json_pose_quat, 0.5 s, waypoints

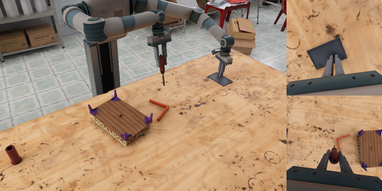R 568 74 1022, 23 1 -97, 0 -100 -1, 35. L 602 592 778, 1 3 -100, -97 24 0, 8. Base. Camera 1458 -644 1684, -66 44 -62, 55 83 0
{"right": {"position": [0.568, 0.074, 1.022], "rotation": [0.003, -0.993, 0.002, -0.114], "gripper": 0.035}, "left": {"position": [0.602, 0.592, 0.778], "rotation": [0.013, -0.617, 0.787, 0.008], "gripper": 0.008}, "base": [0.000, 0.000, 0.000]}

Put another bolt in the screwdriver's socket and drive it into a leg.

{"right": {"position": [0.568, 0.074, 1.023], "gripper": 0.000}, "left": {"position": [0.603, 0.593, 0.776], "gripper": 0.009}}
